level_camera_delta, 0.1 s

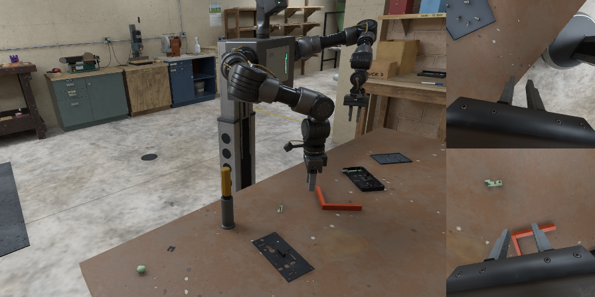R 284 539 924, 0 100 3, 13 -3 99, 46. L 640 483 1451, 0 100 0, -88 0 48, 24. Base. Camera 624, -2 39 92, 100 5 0

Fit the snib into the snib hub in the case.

R450502488501503501500 L500500500 B500500500
